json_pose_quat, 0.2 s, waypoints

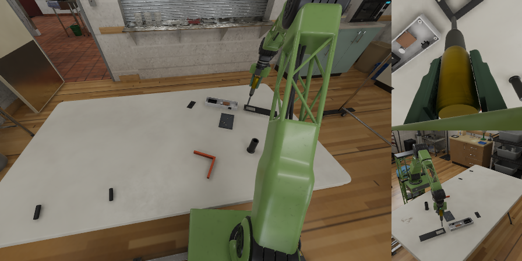R 912 -161 206, -11 9 -99, -58 -81 -1, 35. Base. Head 2 48. Camera 19 197 747, 67 2 -74, 3 -100 0
{"arm": {"position": [0.912, -0.161, 0.206], "rotation": [0.028, -0.950, 0.303, 0.066], "gripper": 0.035}, "base": [0.000, 0.000, 0.000], "head": [0.034, 0.836]}

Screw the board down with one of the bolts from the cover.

{"arm": {"position": [0.948, -0.165, 0.198], "rotation": [0.031, -0.941, 0.332, 0.061], "gripper": 0.000}}
